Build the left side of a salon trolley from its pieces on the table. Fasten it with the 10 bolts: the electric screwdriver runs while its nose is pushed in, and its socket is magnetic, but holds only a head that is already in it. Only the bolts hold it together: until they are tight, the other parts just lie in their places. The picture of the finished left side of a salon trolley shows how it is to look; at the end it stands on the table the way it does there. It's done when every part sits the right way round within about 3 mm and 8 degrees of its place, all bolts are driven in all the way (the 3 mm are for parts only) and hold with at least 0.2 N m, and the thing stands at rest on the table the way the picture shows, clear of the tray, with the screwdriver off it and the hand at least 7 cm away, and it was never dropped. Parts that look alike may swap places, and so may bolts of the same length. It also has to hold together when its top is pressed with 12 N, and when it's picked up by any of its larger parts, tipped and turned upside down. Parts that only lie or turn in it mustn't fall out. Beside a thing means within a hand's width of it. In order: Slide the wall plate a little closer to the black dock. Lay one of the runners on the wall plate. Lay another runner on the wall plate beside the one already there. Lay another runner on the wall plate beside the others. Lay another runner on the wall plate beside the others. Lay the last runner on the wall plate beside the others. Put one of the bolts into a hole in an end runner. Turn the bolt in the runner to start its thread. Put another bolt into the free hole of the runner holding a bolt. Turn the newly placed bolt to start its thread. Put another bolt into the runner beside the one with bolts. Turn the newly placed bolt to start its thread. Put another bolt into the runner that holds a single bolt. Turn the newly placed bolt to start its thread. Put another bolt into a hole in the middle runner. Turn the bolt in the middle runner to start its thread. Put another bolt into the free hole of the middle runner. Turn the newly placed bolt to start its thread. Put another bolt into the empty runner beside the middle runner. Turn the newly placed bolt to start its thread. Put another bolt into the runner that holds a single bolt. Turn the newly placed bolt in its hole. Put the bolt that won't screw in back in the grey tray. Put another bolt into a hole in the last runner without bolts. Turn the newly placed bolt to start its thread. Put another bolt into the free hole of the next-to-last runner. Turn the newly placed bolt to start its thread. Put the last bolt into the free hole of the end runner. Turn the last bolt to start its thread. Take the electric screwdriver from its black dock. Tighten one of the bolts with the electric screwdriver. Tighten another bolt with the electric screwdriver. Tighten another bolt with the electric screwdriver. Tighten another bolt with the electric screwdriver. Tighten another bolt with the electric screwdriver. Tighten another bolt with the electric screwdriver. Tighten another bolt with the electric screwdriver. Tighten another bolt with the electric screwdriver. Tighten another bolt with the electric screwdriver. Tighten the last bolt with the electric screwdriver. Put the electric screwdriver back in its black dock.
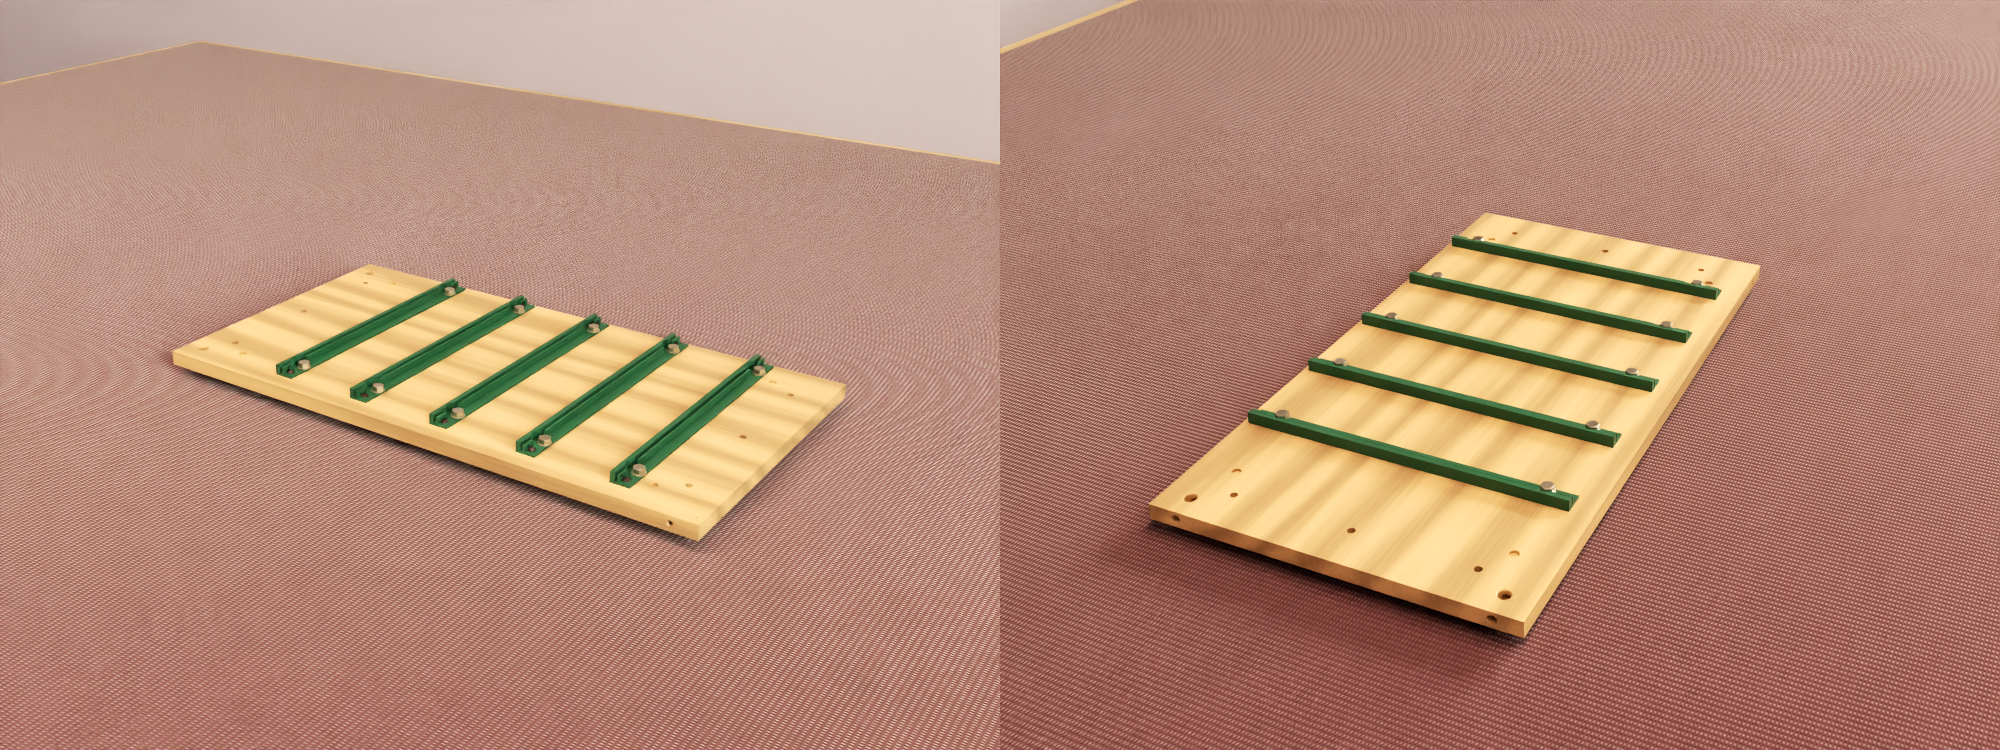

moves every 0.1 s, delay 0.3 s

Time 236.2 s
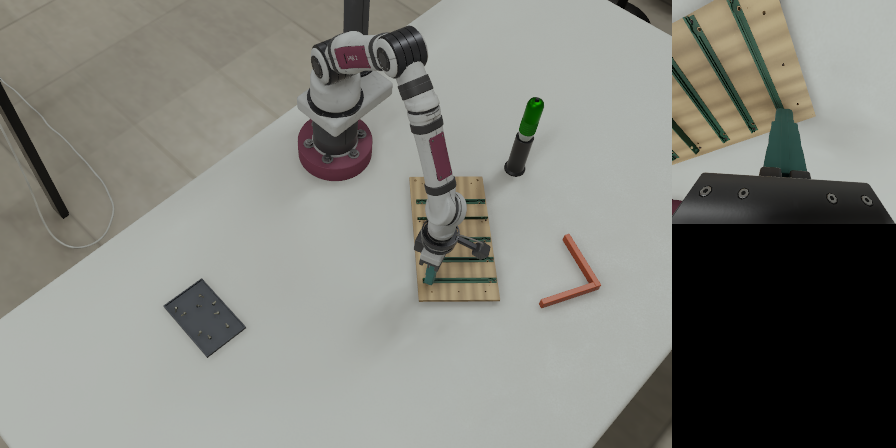C557 R551830433500600500439500421000

R500500500500508500500
R500499500500485500500
R500499500500462500500
R500499500500448500500
R500499500500443500500
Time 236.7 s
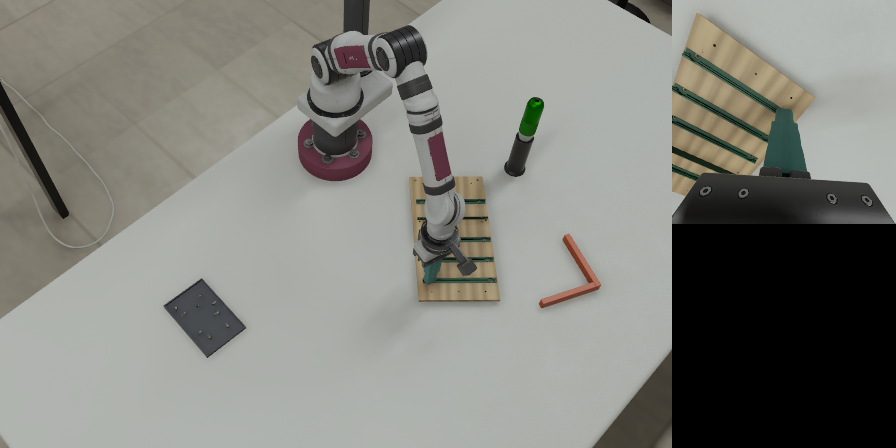C557 R550830433500600500418500443000

R500499499500442500500
R500500500500443500500
R500500500500443500500
R500500500500442500500
R500500500500442500500
